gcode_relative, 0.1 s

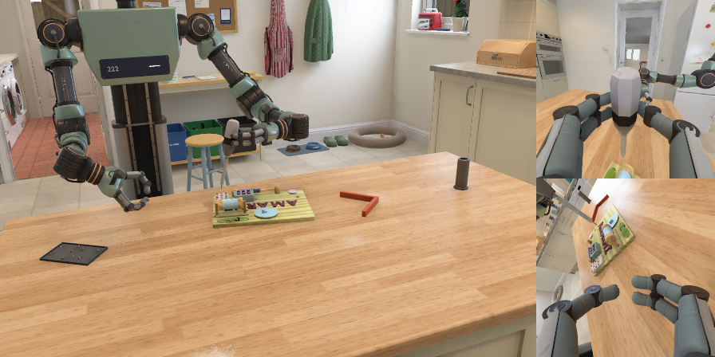R 500 -31 104, -1 82 -57, 65 -43 -63, 14, tips 0 -16 130, 12 15 131, -12 15 131. L 518 228 259, 21 -98 2, -98 -21 0, 27, tips 0 22 144, 12 -23 146, -12 -23 146. Base. Camera 1845 -94 617, -89 29 -34, 32 95 -4

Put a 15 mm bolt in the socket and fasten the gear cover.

T1 G91 G1 X0.0 Y0.0 Z0.0 A0.0 B0.0 C0.0 S14.4
T2 G91 G1 X2.7 Y20.0 Z-0.9 A2.7 B0.8 C1.5 S12.5
